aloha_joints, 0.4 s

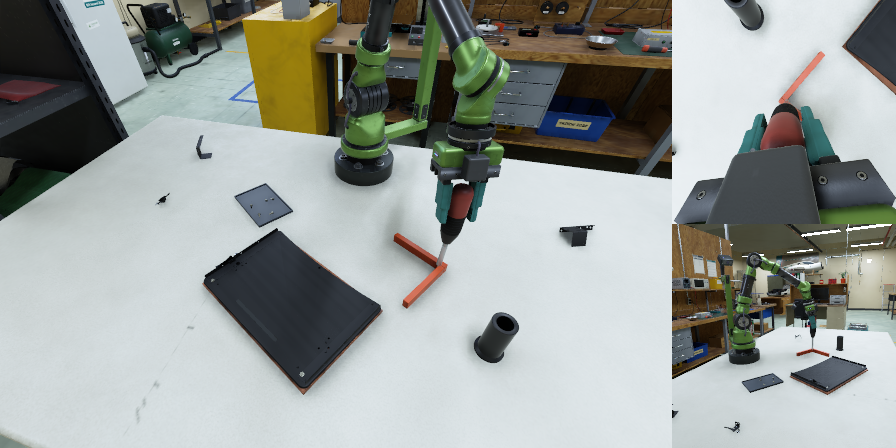R joints 0 10 -8 112 -18 53 6, 401 -66 164, 20 -10 -97, -42 -91 1, 41. Camera 678 -441 542, -65 33 -69, 47 88 -2
[-0.001, 0.177, -0.136, 1.951, -0.316, 0.929, 0.098, 0.43]

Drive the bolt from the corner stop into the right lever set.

[0.004, 0.156, -0.134, 1.925, -0.317, 0.986, 0.065, 0.33]
